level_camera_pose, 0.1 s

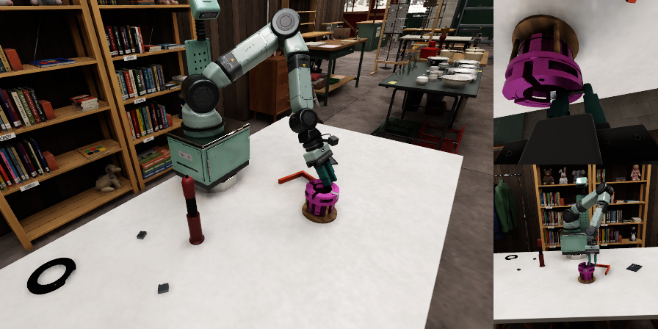R 272 515 776, 41 84 -37, 67 -1 74, 26. Camera 628, -1 50 87, 100 3 0
R568629444541584463567499574026

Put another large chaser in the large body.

R568630443541584463567500574000
